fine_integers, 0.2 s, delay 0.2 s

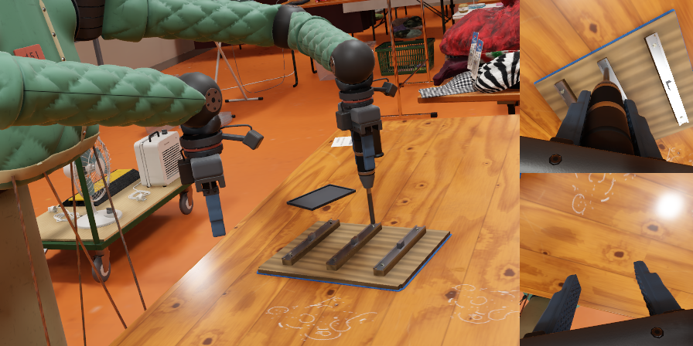R 599 -212 202, 0 0 -100, 50 -87 0, 60. L 738 202 169, 0 1 -100, 64 -77 -1, 35. Camera 1190 -1274 635, -41 87 -29, 91 38 -15
59941,-21248,20186,30300,8124,22,5984,73784,20165,16852,-29468,-10606,-75,3499

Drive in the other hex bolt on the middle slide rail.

59959,-21242,20162,30310,8139,19,5984,73678,20103,16384,-29456,-10608,12,2517
